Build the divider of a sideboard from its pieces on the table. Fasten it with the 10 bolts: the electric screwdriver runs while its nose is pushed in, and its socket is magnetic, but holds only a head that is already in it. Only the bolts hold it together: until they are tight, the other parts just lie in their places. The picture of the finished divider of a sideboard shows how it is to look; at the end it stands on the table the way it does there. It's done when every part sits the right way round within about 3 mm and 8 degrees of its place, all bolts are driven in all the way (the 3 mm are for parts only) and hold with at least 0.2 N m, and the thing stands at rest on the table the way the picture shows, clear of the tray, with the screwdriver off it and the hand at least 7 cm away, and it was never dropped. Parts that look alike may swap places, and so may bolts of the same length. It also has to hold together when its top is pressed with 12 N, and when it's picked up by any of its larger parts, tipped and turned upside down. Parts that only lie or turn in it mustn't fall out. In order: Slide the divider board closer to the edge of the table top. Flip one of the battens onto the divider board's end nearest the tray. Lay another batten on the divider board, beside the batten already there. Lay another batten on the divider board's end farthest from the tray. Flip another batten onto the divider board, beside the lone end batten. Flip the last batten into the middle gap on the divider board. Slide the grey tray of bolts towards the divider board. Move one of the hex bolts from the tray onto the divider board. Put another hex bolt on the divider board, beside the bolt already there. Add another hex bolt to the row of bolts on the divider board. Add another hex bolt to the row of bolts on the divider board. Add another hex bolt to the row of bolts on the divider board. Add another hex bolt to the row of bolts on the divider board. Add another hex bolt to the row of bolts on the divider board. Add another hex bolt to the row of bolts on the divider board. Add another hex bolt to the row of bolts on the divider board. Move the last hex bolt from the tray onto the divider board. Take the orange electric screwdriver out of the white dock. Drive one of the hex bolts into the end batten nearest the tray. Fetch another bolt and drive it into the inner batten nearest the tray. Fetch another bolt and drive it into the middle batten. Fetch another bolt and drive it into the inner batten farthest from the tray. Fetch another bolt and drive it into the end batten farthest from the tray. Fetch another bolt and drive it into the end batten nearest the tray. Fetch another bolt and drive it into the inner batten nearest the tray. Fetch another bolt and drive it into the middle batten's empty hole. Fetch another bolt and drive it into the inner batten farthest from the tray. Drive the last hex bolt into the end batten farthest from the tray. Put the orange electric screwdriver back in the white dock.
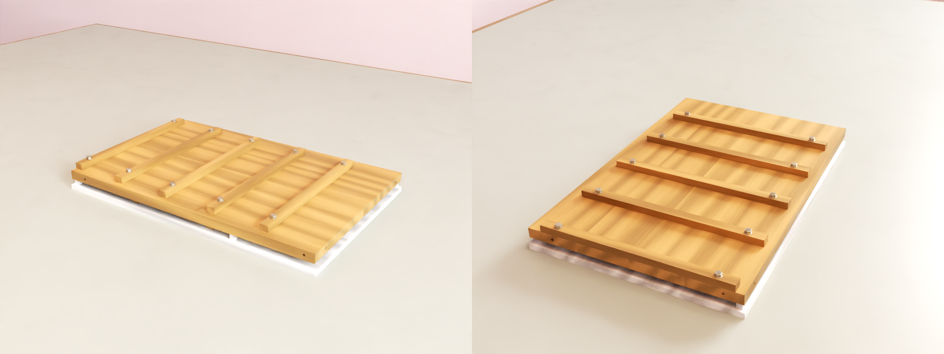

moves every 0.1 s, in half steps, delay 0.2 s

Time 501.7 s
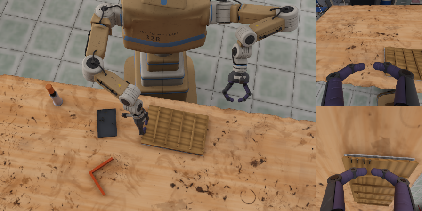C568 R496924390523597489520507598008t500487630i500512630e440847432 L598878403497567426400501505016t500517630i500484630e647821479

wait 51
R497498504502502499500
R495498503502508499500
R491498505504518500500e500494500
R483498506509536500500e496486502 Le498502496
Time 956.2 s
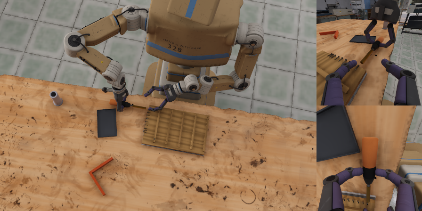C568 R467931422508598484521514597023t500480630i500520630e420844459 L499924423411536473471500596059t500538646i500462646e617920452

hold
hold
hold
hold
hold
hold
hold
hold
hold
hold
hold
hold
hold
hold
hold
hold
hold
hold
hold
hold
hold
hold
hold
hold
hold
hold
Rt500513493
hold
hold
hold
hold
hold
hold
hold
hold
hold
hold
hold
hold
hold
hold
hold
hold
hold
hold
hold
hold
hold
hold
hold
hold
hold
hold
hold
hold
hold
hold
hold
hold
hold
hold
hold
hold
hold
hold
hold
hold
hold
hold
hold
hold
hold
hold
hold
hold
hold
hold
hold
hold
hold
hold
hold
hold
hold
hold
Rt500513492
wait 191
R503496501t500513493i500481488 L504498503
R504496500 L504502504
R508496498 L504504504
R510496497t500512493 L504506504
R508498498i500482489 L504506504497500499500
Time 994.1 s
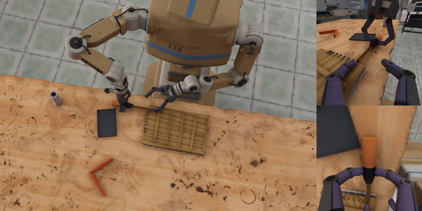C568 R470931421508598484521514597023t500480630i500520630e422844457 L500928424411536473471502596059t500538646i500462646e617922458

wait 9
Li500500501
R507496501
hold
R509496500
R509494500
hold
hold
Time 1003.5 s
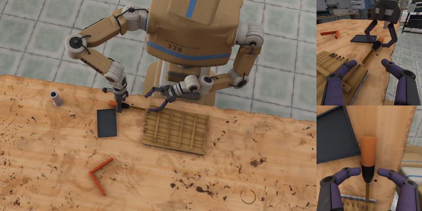C568 R466932422504599485521514597036t500474630i500526631e421845457 L500925422411536473471501596060t500538646i500462647e616921456

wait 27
R503498501501500502500
R502502499509498504500e515488481
R501504497516498505500 Le500498496
R501504497519500506500
R504504498518500504500e530488467
R502504499511500504500
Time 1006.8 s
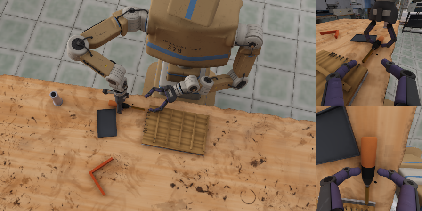C568 R466933422502600491520508598036t500474630i500526631e424842454 L500925422411537473471501596060t500538646i500462647e616922456

hold
hold
Rt500501500i500499500
hold
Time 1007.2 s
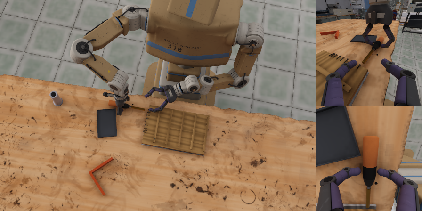C568 R466934421500600500520500598036t500474630i500526631e428841449 L500925422411536473471501596060t500538646i500462647e616921456

Ri500498499
Rt500505498i500492497
Rt500510496i500485493
Rt500514493i500479489
Rt500509496i500486493
Rt500507498i500491497
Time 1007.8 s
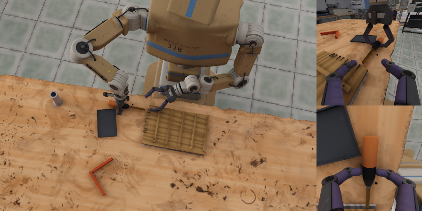C568 R466934421500600499519501598026t500478629i500520629e428841449 L500925422411536473471501596060t500538646i500462647e616921456

Rt500509497i500488496
Rt500512494i500483492
R502498504t500513493i500482491
Rt500515493i500480490
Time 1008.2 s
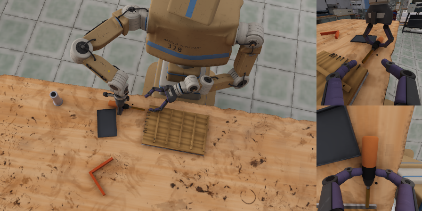C568 R466934421500600499520501598024t500479629i500519629e428841449 L500925422411536473471501596060t500538646i500462647e616921456

hold
hold
hold
hold
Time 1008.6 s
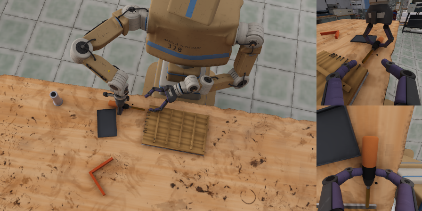C568 R466934421500600499520501598023t500479629i500519629e428841449 L500925422411536473471501596060t500538646i500462647e616921456

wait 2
R502498504
R502494504
R502490504
R503486501t500514492
R502484499i500479488
R502484499
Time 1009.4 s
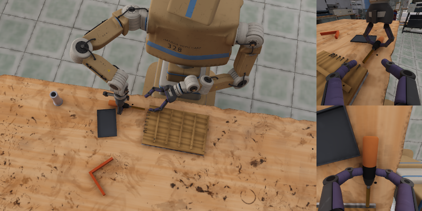C568 R466933422500600499519501598023t500480630i500520630e428840449 L499925422411536473471501596060t500538646i500462647e616921456

R503486501
hold
hold
hold
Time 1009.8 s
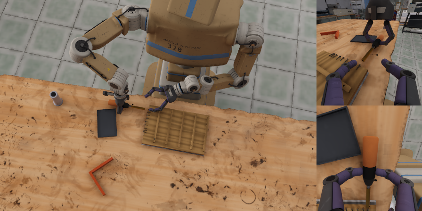C568 R466931421500600499519501598023t500480630i500519630e428839450 L500925422411536473471501596060t500538646i500462647e616921456

hold
hold
hold
hold
hold
hold
hold
hold
hold
hold
hold
hold
hold
hold
hold
hold
hold
hold
hold
hold
hold
hold
hold
hold
hold
hold
hold
hold
hold
hold
hold
hold
hold
hold
hold
hold
Ri500479489
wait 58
R504496503
R505498502499500498500
R507500501
R507500501499500498500
R506498504
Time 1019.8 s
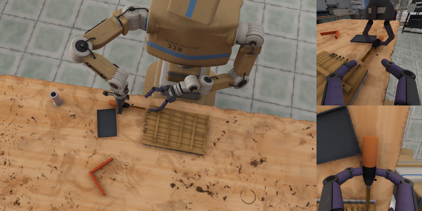C568 R466931421500600499520501598023t500480630i500519630e428839450 L500925422411536473471501596060t500538646i500462647e616921456

R506496504499500498500
hold
R504496503
hold
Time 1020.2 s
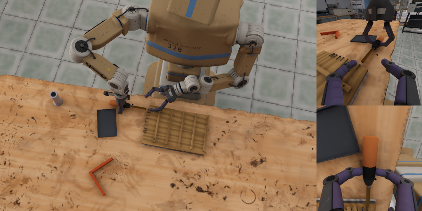C568 R468932421502600499520501598023t500480630i500519630e428840450 L500925422411536473471501596060t500538646i500462647e616921456

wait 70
R503496501t500514491 L502500504
R504496500 L501502506
R506496499 L501504506
R508496498501500502500i500479488 L499504507501498502500
R508496498 L501504506
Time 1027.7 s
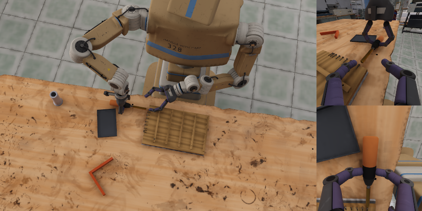C568 R468932421502600499519501598023t500480630i500520630e428840450 L499925423411536473471501596060t500538646i500462647e616921457

R509496500 L502504504
hold
R505496502 L503500501
L503500501
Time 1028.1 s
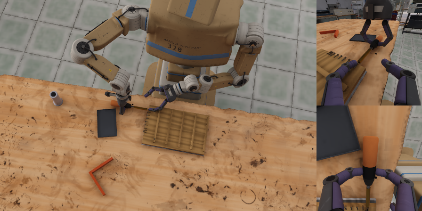C568 R469932421501600499520501598023t500480630i500520630e429840448 L499926424411536472471501596060t500538646i500462647e616921458

hold
hold
hold
hold
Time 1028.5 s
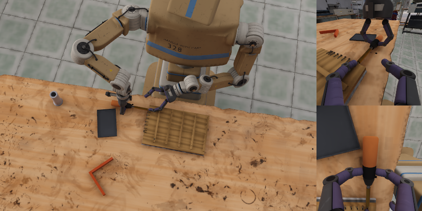C568 R470932421501600499519501598023t500480630i500520630e429840448 L499927423411536472470501596060t500538646i500462647e616921458

hold
L501500502
L501502502
L503504501
L504506503
L504506503i500501500
hold
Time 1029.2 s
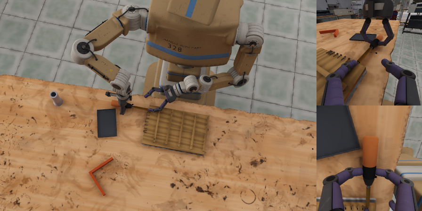C568 R470932421501600499519501598023t500480630i500520630e429840448 L499928423411536472471501596060t500538646i500461647e616921458

hold
hold
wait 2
Li500502500e488508524
hold
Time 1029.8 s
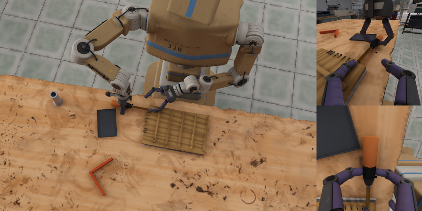C568 R470932421501600499519501598023t500480630i500520630e429840448 L499928423411535472471501596060t500538646i500461647e617921459

L502504504
hold
hold
hold
Li500503499
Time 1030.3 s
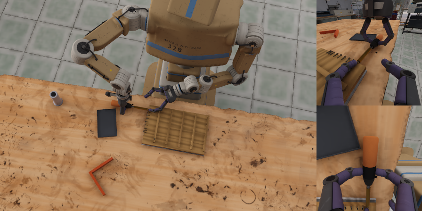C568 R470932421501600499519501598023t500480630i500520630e429840448 L499928423411535472471502596060t500538646i500461647e615922462

hold
hold
Li500503500
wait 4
Li500503501
hold
hold
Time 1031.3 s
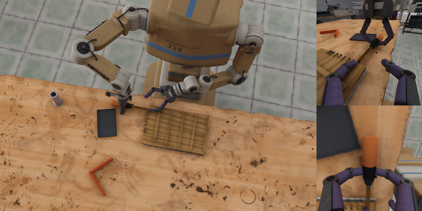C568 R470932421501600499519501598023t500480630i500520630e429840448 L499928423411535472471502596060t500538646i500462646e615922462

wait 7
Li500503499
hold
R504494500
Li500503500
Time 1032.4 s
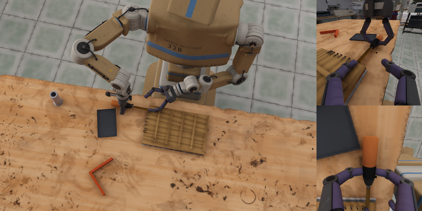C568 R470932421501600499519501598023t500480630i500520630e429840448 L499928423411535472470502596059t500538646i500462647e615922462

R504496500
hold
R505496502
hold
hold
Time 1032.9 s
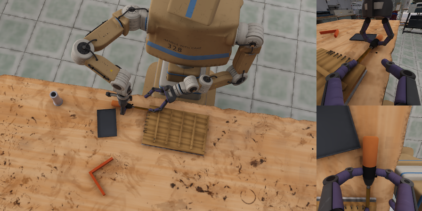C568 R470932421501600499520501598023t500480630i500520630e430840448 L499928423411535472471502596059t500538646i500462646e615922462

hold
Li500504500
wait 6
Li500503501
hold
hold
hold
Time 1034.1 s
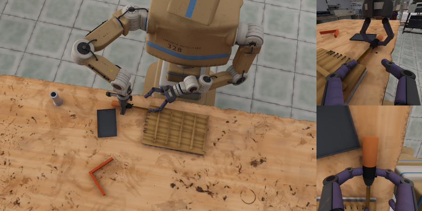C568 R470932421501600499520501598023t500480630i500520630e430840448 L499928423411535472470502596059t500538646i500462647e615922462

hold
hold
Li500504499
hold
hold
Li500503500
Li500503500
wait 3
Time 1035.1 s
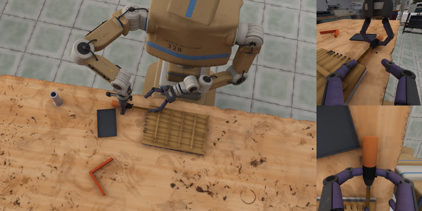C568 R470932421501600499520501598023t500480630i500520630e430840448 L499928423411535472470502596059t500538646i500462647e615922462

hold
Li500503500
hold
R507494501
R509494500
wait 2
R506496499
hold
R505496502
R504496503 Li500502500
hold
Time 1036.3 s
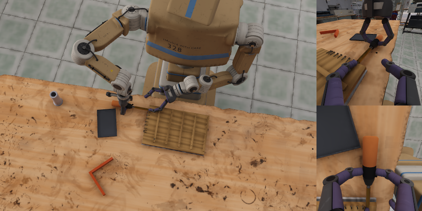C568 R470932420501600499520501598023t500480630i500520630e430840447 L499928423411535472470502596059t500538646i500462647e615922462

hold
hold
hold
hold
hold
hold
hold
hold
hold
hold
hold
hold
hold
hold
Li500503500
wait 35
R507494501
R509494500
R511496499
R511496499
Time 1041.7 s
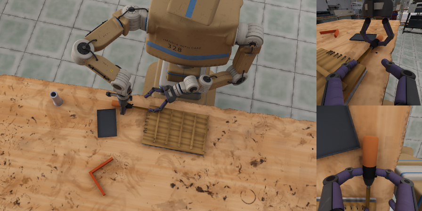C568 R470932421501600499520501598023t500480630i500520630e430840447 L499928423411535472470502596059t500538646i500462647e615922462

hold
hold
R506494499
R504494498
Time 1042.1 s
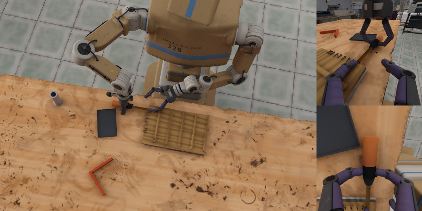C568 R471932421501600499520500598023t500480630i500520630e430840447 L499928423411535472470502596059t500538646i500462647e615922462

R502494499
Rt500515492i500478487
R499494503
Rt500514492
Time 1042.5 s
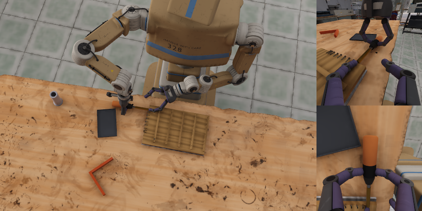C568 R471932420501600499519501598023t500480629i500519631e430840447 L499928423411535472471501596059t500538646i500462647e615922462

Ri500478487
Rt500513492i500479488
Rt500512493i500480489
Li500502500
Ri500481489
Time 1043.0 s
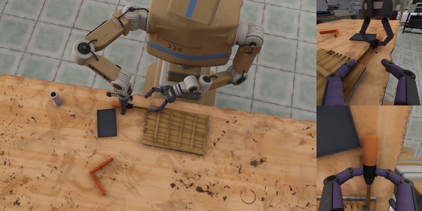C568 R471932420501600499519501598022t500481630i500520631e430840447 L499928423411535472471502596059t500538646i500462647e615922462

hold
Rt500511494i500482490
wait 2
Li500501500
hold
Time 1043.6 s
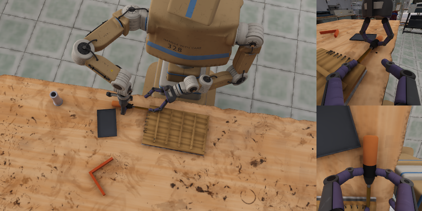C568 R471932420501600499519501598022t500481630i500520631e430840447 L499928423411535472470502596059t500538646i500462647e615922462

hold
hold
Rt500510494
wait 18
Li500501499
Rt500510495
hold
Li500501500
Ri500483490
hold
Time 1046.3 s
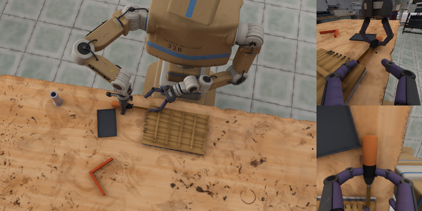C568 R470932420501600499519501598022t500480631i500519631e430840447 L499928423411535472471501596059t500538646i500462646e615922462

Ri500484490 Li500501501
Ri500484491
Rt500510494
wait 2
Ri500485491
hold
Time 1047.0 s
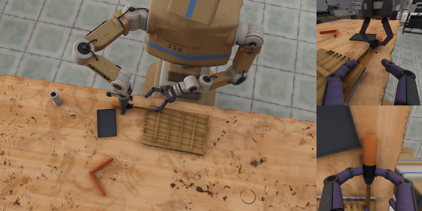C568 R471932420501600499519501598022t500480631i500519631e430840447 L499928423411535472471501596059t500538646i500462647e615922462

Li500501500
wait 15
R503496501 L503502501
hold
L504500503
R503496501 L504496503
L503494501
L503492501
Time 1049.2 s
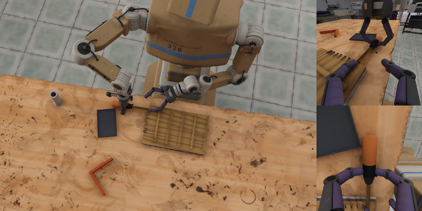C568 R471932420501600499519501598022t500480631i500519631e430840447 L499928423411535472471501596059t500538646i500462647e615922462

L501490502
R501494502 L501490502i500499500
R498496501 L501490502
R495496503 L502490499
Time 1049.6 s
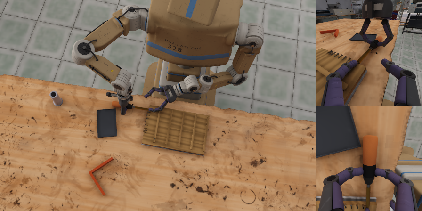C568 R471932420501600499519501598022t500480631i500519631e430840447 L499927423411536472470501596059t500538646i500463647e615922462

R491496505 L501490497
R489496505
R488496506 L500496500
R489496505
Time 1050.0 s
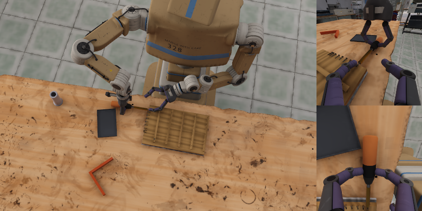C568 R469932421501600499519501598022t500480631i500519631e429840449 L499925423411536472471501596059t500538646i500462647e614922461

R494496505
hold
hold
L503498501
